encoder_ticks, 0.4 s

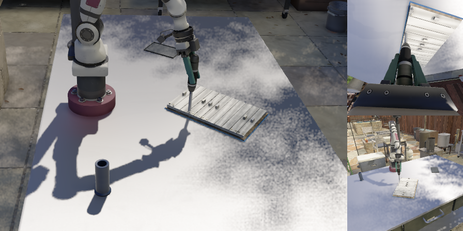R joints 10 9 130 -26 26 32, 350 -93 163, 29 -18 -94, 53 85 0, 31. Camera 69 -1439 925, 13 82 -56, 99 -12 7
2161,2147,3532,1755,2347,2408,31

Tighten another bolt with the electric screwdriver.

2162,2156,3534,1754,2336,2417,0
